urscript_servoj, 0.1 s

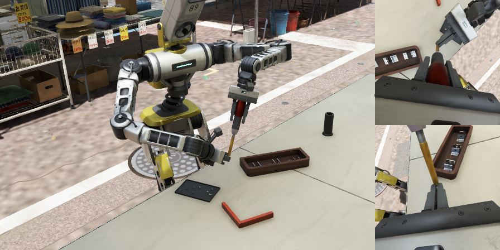R joints 63 32 -74 73 -59 66 -80, 480 -35 96, -20 78 -59, 97 25 0, 2. L joints 97 33 -88 100 -81 72 26, 461 33 236, 11 -37 -92, -66 -72 21, 35. Torso joints 377. Base. Camera 1668 -807 930, -80 41 -43, 48 87 -6
servoj([1.1016, 0.5580, -1.2983, 1.2692, -1.0245, 1.1590, -1.3930]) # right
rq_move(250) # right
servoj([1.6961, 0.5738, -1.5395, 1.7416, -1.4074, 1.2595, 0.4622]) # left
rq_move(175) # left
set_torso([0.377])
set_base([0.000, 0.000, 0.0000])

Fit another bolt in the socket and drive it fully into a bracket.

rq_move(215) # right
servoj([1.6967, 0.5745, -1.5376, 1.7407, -1.4028, 1.2617, 0.4600]) # left
rq_move(198) # left
set_base([0.000, 0.000, 0.0003])
